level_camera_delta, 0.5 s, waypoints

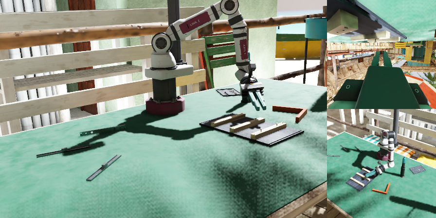R 326 326 1166, 3 32 -95, 100 -7 1, 11. Camera 396, -1 26 96, 100 5 0

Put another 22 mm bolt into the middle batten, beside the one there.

R605490535518516450500
